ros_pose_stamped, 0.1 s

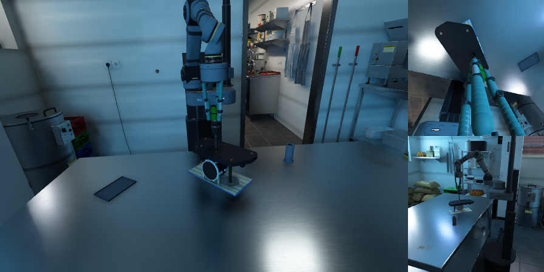R 542 32 293, -1 0 -100, 89 -46 0, 35. Base. Camera 1292 -33 512, -93 2 -37, 4 100 -5
pose: {position: {x: 0.5420, y: 0.0316, z: 0.2933}, orientation: {x: -0.855, y: -0.518, z: 0.003, w: 0.001}}
gripper: {position: 0.0354}
base: {forward: 0.0000, left: 0.0000, turn_left: 0.000}

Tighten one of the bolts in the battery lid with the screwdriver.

pose: {position: {x: 0.5408, y: 0.0310, z: 0.2933}, orientation: {x: -0.855, y: -0.518, z: 0.004, w: -0.001}}
gripper: {position: 0.0000}
